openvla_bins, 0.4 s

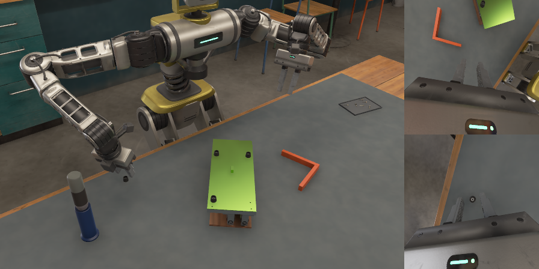R -240 113 1115, 14 55 82, 92 22 -31, 38. L 274 -149 1185, -22 93 29, -82 -33 46, 26. Base. Camera 785, 1 -81 -59

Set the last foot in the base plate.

128 138 136 128 127 130 87 128 128 128 128 128 128 59 128 128 128
